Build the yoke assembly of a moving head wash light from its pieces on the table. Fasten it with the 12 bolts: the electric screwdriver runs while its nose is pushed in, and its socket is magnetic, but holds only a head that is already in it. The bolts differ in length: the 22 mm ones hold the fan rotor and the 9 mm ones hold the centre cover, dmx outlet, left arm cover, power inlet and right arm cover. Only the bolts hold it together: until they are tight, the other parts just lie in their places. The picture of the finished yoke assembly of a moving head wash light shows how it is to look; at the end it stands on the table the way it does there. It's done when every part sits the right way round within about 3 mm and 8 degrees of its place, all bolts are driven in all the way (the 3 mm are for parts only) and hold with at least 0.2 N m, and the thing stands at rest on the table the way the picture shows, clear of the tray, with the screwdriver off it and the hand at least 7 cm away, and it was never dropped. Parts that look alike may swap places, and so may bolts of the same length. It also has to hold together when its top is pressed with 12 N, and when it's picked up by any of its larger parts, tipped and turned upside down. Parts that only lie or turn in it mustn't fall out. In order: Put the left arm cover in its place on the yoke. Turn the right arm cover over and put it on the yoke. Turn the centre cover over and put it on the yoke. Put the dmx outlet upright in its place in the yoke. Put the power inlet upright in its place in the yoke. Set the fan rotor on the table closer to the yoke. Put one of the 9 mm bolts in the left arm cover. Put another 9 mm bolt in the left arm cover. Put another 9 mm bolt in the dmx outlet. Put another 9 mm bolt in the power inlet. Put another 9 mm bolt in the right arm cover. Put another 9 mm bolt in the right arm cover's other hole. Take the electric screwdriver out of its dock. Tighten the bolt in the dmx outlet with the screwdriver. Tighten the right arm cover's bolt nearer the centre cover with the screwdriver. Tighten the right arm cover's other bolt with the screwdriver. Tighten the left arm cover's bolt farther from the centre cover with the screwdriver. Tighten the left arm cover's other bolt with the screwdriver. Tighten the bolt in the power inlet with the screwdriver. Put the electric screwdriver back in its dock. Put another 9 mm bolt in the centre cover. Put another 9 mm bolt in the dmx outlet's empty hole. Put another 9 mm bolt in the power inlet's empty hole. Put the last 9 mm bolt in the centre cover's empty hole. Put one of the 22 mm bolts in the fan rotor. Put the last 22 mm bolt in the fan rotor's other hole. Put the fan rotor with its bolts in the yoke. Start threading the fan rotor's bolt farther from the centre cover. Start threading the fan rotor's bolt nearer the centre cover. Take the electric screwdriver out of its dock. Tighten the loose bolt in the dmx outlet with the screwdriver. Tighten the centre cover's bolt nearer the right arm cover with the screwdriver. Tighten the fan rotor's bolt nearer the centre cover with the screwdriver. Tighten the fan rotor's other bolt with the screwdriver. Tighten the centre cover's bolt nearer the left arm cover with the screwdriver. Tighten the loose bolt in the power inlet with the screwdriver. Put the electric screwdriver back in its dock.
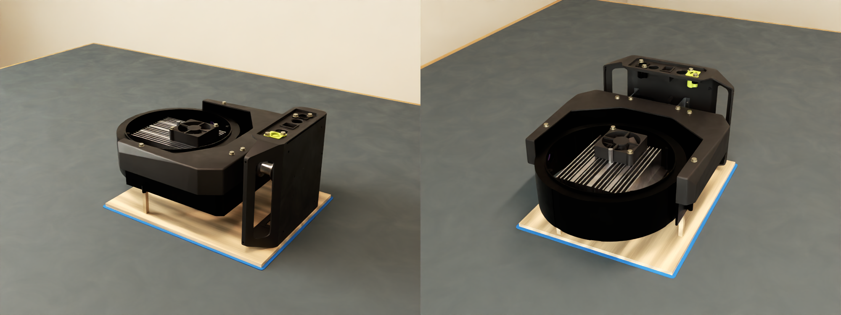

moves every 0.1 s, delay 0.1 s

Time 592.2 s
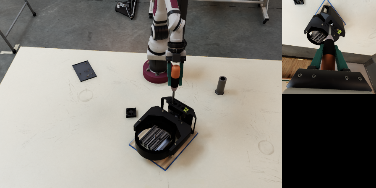C547 R537744492500588453600500499035

R500507500
R500507500
hold
hold
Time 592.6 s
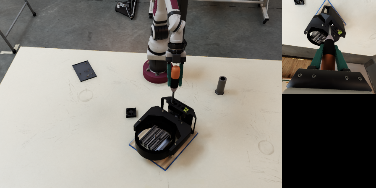C547 R537745492499589454600500498035

hold
hold
R500504500
R500505500
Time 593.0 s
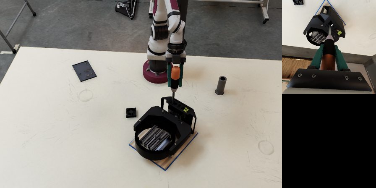C547 R538746492500589454600500499035

R500505500
hold
R500506500
hold
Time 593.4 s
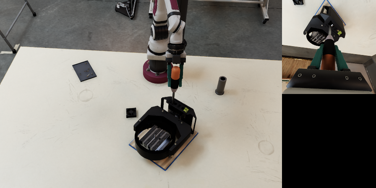C547 R538746492500589454600500499035

hold
hold
hold
R500506500
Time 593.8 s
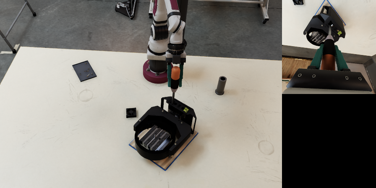C547 R538746492500589454600500499035

hold
hold
R500506500
hold
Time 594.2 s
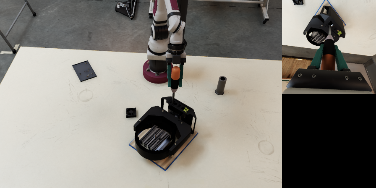C547 R538746492500589454600500499035

hold
R500506499
hold
R500506500
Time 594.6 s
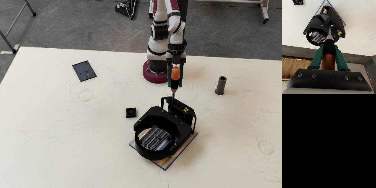C547 R538746492499589454600500499035

hold
hold
hold
hold
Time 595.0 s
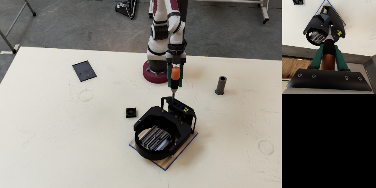C547 R538746492500589454600500499035

hold
hold
hold
hold
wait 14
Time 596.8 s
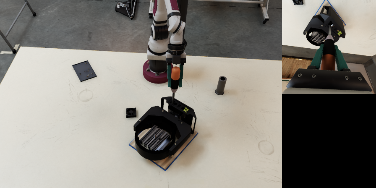C547 R538746492499589454600500499035

hold
hold
R500504500
R500500500
R500497500
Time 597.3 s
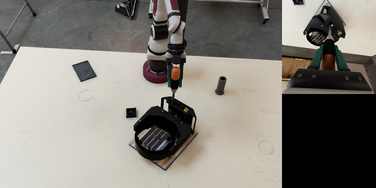C547 R538746492499589454600500499035

R500495500
R500495500
hold
hold
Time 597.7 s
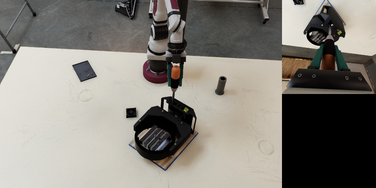C547 R538745492500589454600500499035

hold
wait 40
R499497500
R498492499
R494490497
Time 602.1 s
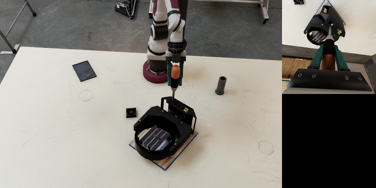C547 R537744492500589454600500498035

R484498491499499501500
R476509487
R476517490
R481518495500501500500
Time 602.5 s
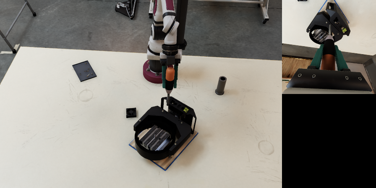C547 R530745488500588453600500500034

R490515498
R496511500
R499505500
hold
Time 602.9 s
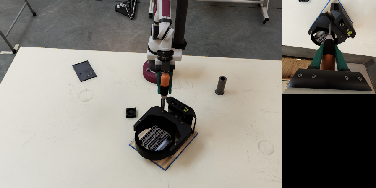C547 R526751487500588453600500499035

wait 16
R500500500
R500502500
R500505501
R500506501
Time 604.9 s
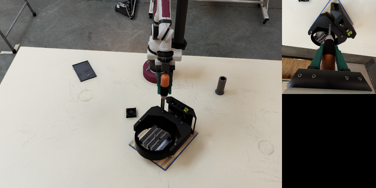C547 R527752487500588453600500499035

R500507501
R500508500
R500507500
hold
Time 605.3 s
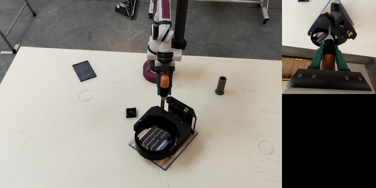C547 R526753487499588453600500499035

R500506500500500500500
hold
R500505500
hold
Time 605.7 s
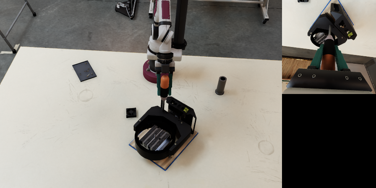C547 R527754487500588453600500499035

R500506500
hold
hold
R500506500
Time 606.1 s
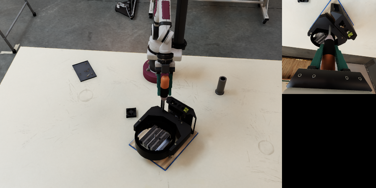C547 R527754487500588453600500499035

hold
R500506500
hold
hold
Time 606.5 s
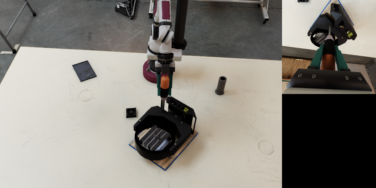C547 R527754487499588453600500499035

R499507500
hold
R500506501
hold
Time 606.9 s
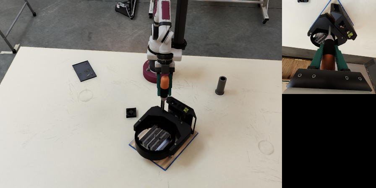C547 R526754487500589453600500499035

R500506500
hold
hold
R500507500
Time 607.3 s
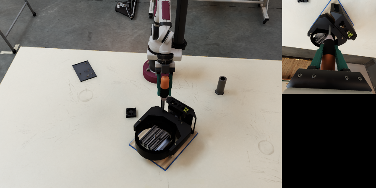C547 R527755487500588453600500499035

hold
hold
R499506500
hold
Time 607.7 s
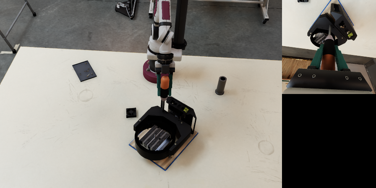C547 R527755487500588453600500499035

hold
hold
hold
hold
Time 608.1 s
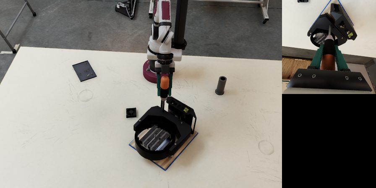C547 R527755487500589453600500499035

hold
hold
hold
hold
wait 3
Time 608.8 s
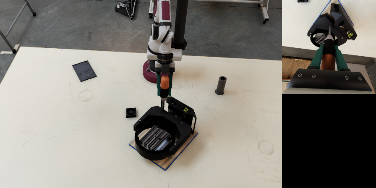C547 R527755487500589453600500499035

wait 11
R500503500
R500499500
R500495500
R500494501
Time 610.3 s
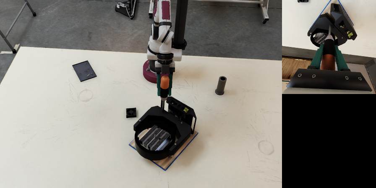C547 R527754487500589453600500499035

R500494500
hold
hold
hold
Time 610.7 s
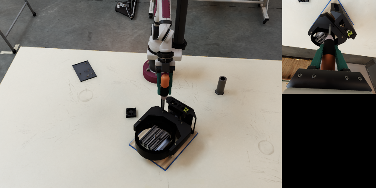C547 R527752487499589454600500499035

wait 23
R500498501
R498493500
R495487498
R483488491
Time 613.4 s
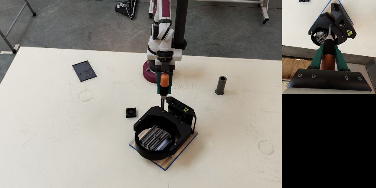C547 R526751487499589454600500499035

R469494483
R459498478
R455498476
R458498479
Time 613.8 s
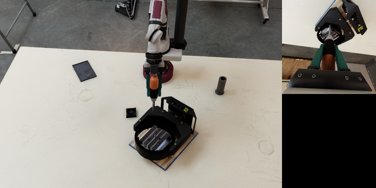C547 R515749481500589454600499499035

R465500483
R478504489
R490508495
R497506499
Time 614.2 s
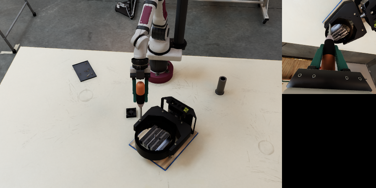C547 R501750473500589454600500499035

R499502500
hold
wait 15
R500500500
R500503500
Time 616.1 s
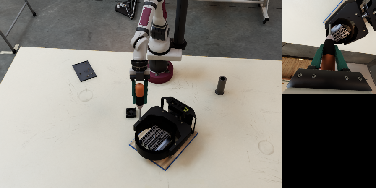C547 R500751473499589454600500499035

R500506501
R501506501
R500507500
R500508500
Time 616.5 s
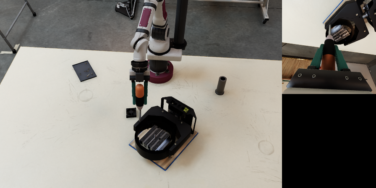C547 R500753473499588453600500499035

hold
R500505500
hold
R500506501
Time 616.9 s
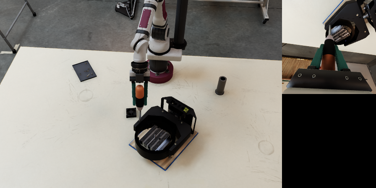C547 R500754473500588453600500499035

hold
R501507500
hold
hold
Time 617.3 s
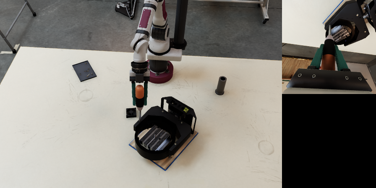C547 R500754473499588453600500499035

hold
hold
hold
hold
